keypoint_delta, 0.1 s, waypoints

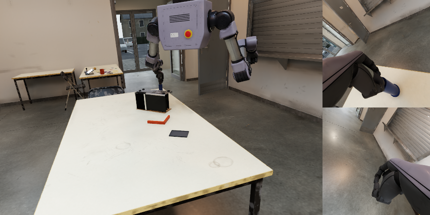R 667 282 1616, 1 100 0, 47 -1 88, 0, tips 16 41 108, 21 51 108, 5 44 69, -11 41 61, -27 38 55. L -35 449 2111, 0 100 3, -47 2 -88, 24, tips 15 -19 124, 21 -56 125, 5 -59 125, -12 -44 58, -28 -40 51. Base. Camera 591, -2 33 94, 100 7 0

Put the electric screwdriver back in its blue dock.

R501500501498500498498500498t500500500i500500499m500500498r500500499l500500499 L500498499508500513495500489t503457482i499515493m500521488r500501499l500501501 B501500500
